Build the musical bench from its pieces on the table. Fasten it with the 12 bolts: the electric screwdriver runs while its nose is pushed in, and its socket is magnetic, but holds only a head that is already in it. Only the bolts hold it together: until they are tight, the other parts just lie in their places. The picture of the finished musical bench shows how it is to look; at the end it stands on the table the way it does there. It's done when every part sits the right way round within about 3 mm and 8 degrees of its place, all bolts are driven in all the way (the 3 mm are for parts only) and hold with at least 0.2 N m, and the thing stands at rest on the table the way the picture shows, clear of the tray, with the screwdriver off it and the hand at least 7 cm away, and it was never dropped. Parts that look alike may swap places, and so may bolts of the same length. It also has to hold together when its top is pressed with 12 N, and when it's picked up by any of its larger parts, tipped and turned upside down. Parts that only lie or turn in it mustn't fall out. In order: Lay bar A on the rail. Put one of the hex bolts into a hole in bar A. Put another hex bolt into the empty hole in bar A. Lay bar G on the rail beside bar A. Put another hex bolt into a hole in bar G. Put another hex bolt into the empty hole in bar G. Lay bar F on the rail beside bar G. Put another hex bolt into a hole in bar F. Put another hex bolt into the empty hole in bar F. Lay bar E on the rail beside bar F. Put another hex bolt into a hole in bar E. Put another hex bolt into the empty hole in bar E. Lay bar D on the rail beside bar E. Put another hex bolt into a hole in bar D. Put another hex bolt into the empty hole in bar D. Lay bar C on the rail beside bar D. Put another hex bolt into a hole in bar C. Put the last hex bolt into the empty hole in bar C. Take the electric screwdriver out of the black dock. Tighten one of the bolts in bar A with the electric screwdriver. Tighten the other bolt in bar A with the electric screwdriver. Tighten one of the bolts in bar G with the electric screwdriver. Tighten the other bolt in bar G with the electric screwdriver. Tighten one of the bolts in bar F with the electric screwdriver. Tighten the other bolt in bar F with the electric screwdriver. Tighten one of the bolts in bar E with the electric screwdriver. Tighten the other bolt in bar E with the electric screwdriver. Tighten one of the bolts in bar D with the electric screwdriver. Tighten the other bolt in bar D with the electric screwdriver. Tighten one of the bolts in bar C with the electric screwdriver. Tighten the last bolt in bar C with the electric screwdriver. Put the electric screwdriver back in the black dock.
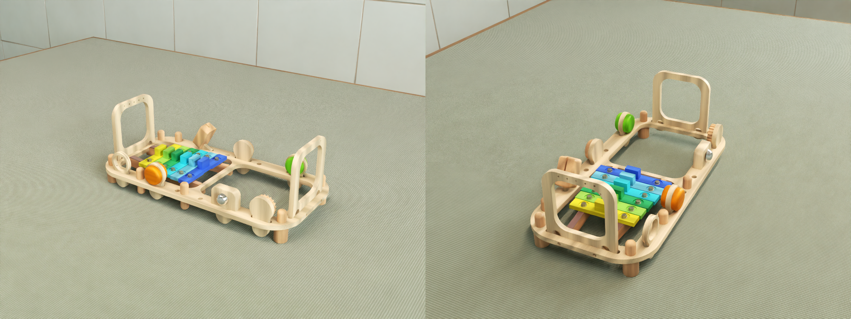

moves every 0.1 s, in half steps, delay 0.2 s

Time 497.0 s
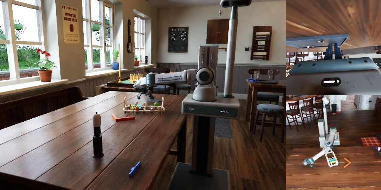C510 R528603760560562550436499577006e520545649

R493446463492508510500
R485438439489512517500
R480444419484514524500e473422447
R475456404480518529500
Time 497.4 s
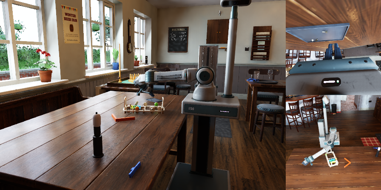C510 R526593753558569544440499580006e516535644

R473468393479522533500
R472478389477524536500
R472482390478524541500
R468484393479526543500
